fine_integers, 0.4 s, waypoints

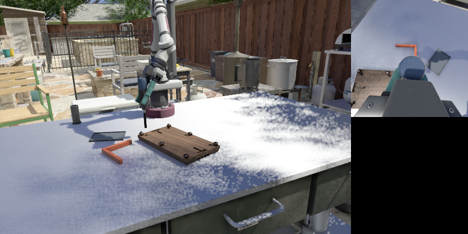R 368 -204 188, 16 -55 -82, -97 -26 -1, 34. Camera 1343 -471 444, -88 37 -31, 40 92 -3
36789,-20427,18766,21363,-16427,6831,3359

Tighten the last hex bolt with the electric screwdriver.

33682,-21424,17791,20327,-17329,6413,0
